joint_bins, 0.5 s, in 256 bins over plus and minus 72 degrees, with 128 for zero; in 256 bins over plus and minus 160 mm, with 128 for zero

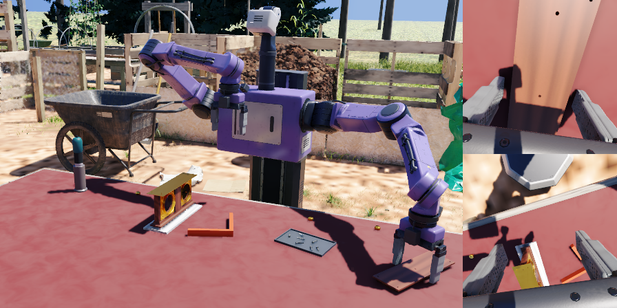R joints 139 30 81 122 104 100 -125, 292 -32 252, 0 0 -100, 0 100 0, 94. L joints 115 61 33 55 -35 -83 -23, 517 615 17, 0 0 -100, 48 88 0, 94. Torso joints 628. Base. Camera 1642 650 593, -86 -43 -27, -45 89 2

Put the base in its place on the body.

128 128 128 128 128 128 128 255 128 128 128 128 128 128 128 163 128 128 128 128
